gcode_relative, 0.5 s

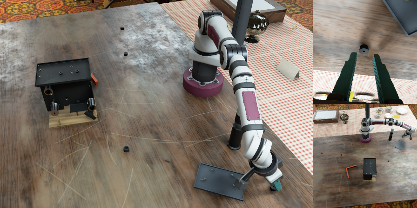R 407 350 38, -38 32 -87, -64 -77 0, 30. Camera 1024 250 795, -68 -31 -66, -42 91 1

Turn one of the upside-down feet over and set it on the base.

G91 G1 X-1.3 Y1.8 Z-7.6
